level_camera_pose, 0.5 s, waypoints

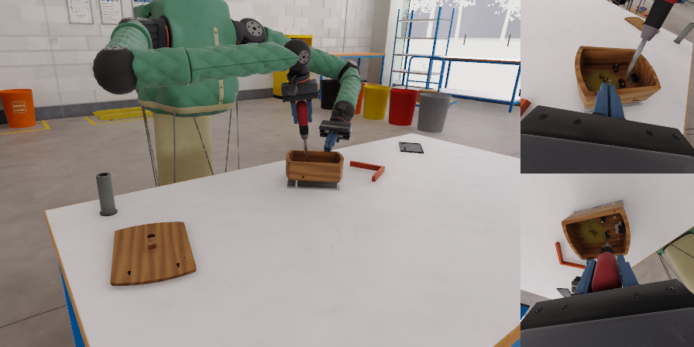R 140 253 1215, 16 96 21, -98 14 11, 35. L 245 372 1298, -39 46 -80, -90 0 44, 2. Camera 477, 0 34 94, 100 -1 0
R535563554516596521402514511035 L561593575461546420410500544002

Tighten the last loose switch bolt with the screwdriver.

R534564552520594527402517512001 L561594575461546420410499543000
